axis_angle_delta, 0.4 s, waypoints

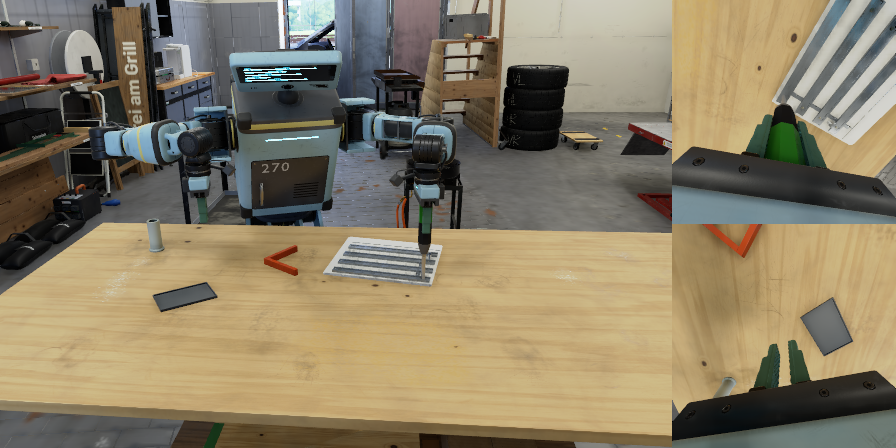R 429 -299 183, 0 0 -100, 100 -9 0, 14. L 634 266 168, 0 0 -100, -97 23 0, 33. Base. Camera 1881 -287 681, -91 23 -35, 25 97 -2

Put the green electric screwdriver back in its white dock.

right position: 0.1 0.0 0.0; rotation: 0.96 0.28 0.06 0.6
left position: 0.0 0.0 1.8; rotation: -0.99 0.15 -0.02 0.5; gripper: 0.0
base: 0.0 0.0 0.0
